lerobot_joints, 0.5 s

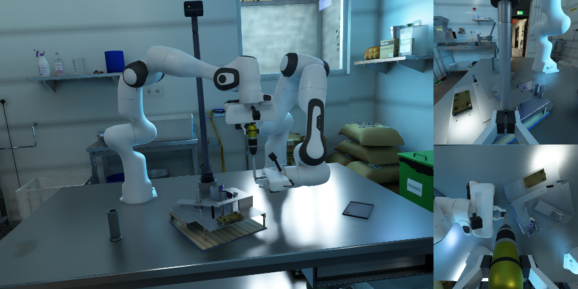R joints 28 16 32 96 -11 69 62, 418 167 365, 5 1 -100, 0 -100 -1, 35. L joints -43 24 38 147 73 77 17, 422 182 162, -9 -100 -4, -100 9 -1, 3. Camera 1630 -83 572, -98 9 -20, 10 99 -6
{"right_j1.pos": 28.3, "right_j2.pos": 15.6, "right_j3.pos": 31.6, "right_j4.pos": 96.0, "right_j5.pos": -10.8, "right_j6.pos": 69.3, "right_j7.pos": 62.4, "right_grip.pos": 43, "left_j1.pos": -43.4, "left_j2.pos": 24.1, "left_j3.pos": 38.1, "left_j4.pos": 146.9, "left_j5.pos": 73.2, "left_j6.pos": 77.1, "left_j7.pos": 16.6, "left_grip.pos": 3}

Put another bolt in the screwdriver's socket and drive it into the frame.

{"right_j1.pos": 28.4, "right_j2.pos": 16.0, "right_j3.pos": 31.5, "right_j4.pos": 96.7, "right_j5.pos": -11.1, "right_j6.pos": 68.3, "right_j7.pos": 62.8, "right_grip.pos": 31, "left_j1.pos": -43.7, "left_j2.pos": 25.8, "left_j3.pos": 37.8, "left_j4.pos": 146.3, "left_j5.pos": 72.8, "left_j6.pos": 78.7, "left_j7.pos": 16.0, "left_grip.pos": 7}
